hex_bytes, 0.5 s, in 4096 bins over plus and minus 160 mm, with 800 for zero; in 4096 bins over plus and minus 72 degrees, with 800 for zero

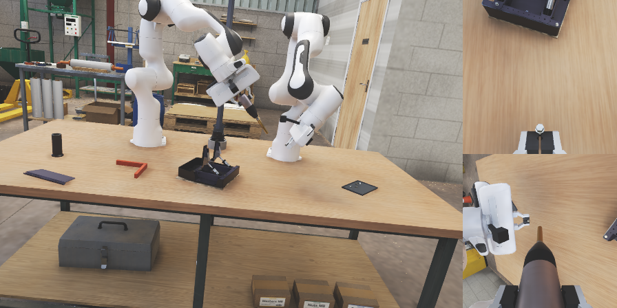R 70 190 1332, 66 75 -3, -75 66 2, 37. L 274 356 1336, -55 84 2, 4 1 100, 2. Camera 527, 3 30 95, 99 -10 0

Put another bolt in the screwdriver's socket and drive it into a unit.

800800800800800800A90ADE77D8D87F989A7F5FFF
